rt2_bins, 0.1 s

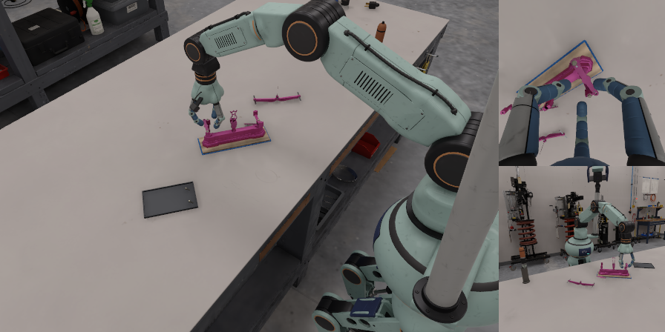R 636 4 87, 0 0 -100, 98 -19 0, 40, tips 0 -27 146, 25 14 147, -24 14 146. Base. Camera -14 649 836, 42 -54 -73, -79 -61 -1

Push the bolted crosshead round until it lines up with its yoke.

0 127 128 128 128 128 127 187 128 128 128 128 128 128 128 128 128 128 128 128
